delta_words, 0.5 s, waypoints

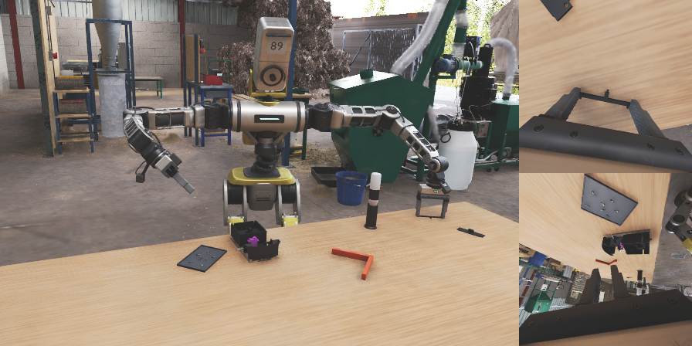R -201 426 1266, 73 66 -15, -12 34 93, 20. L 709 630 1637, 0 100 0, -100 0 10, 88. Base. Camera 643, 1 28 96, 100 -3 0

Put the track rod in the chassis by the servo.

R right 65 down 60 near 13 L left 12 up 148 near 6 cw 1 tipleft 1 close 10 B500500500
